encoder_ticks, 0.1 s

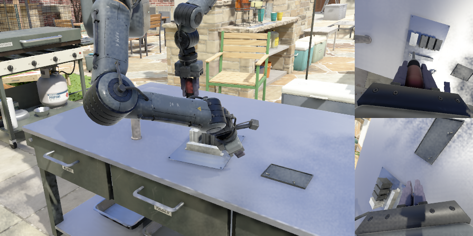R joints -4 49 -34 108 -31 -19 -102, 388 -178 92, 40 53 -74, 26 -85 -47, 9. L joints 97 -3 -117 129 -70 -10 106, 234 31 237, 5 9 -99, 93 -38 2, 34. Torso joints 538. Base. Camera 212 -1180 601, -2 93 -36, 100 1 -3
2005,2610,1663,3272,1696,1835,890,9,3153,2019,717,3513,1252,1934,3255,34,538,0,0,2048

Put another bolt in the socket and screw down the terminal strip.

2116,2558,1662,3196,1506,1809,1097,10,3120,1989,675,3489,1248,1906,3239,10,539,0,0,2048
